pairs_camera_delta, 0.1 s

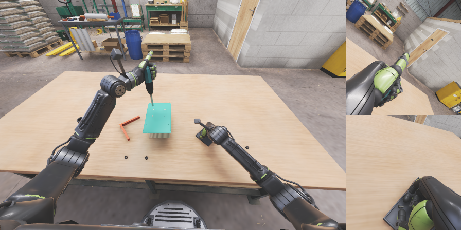R 174 111 723, -29 52 80, 51 -63 59, 7, tips 17 31 107, 18 63 108, 6 44 74, -10 41 66, -22 39 59. L -47 -205 534, 95 -11 28, 28 69 -67, 0, tips 65 -96 80, 23 -35 66, 5 -34 70, -11 -34 72, -28 -40 76. Base. Head 2 47. Camera 1367, 0 -68 -73

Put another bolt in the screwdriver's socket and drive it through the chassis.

R: position x=+0 y=+2 z=+1 grip=+1 thumb thumb_x=+0 thumb_y=+0 thumb_z=+0 index index_x=-1 index_y=+0 index_z=+0 middle middle_x=-1 middle_y=+0 middle_z=+0 ring ring_x=+0 ring_y=+0 ring_z=+0 little little_x=+0 little_y=-1 little_z=-1 | L: position x=+0 y=+0 z=-1 rotation rx=-0.1 ry=-0.3 rz=+0.3 thumb thumb_x=+0 thumb_y=+0 thumb_z=+0 index index_x=+0 index_y=-1 index_z=-5 middle middle_x=+0 middle_y=-2 middle_z=-6 ring ring_x=+0 ring_y=-1 ring_z=-5 little little_x=+0 little_y=+0 little_z=-2 | base forward=+0 left=+0 turn_left=+0.0
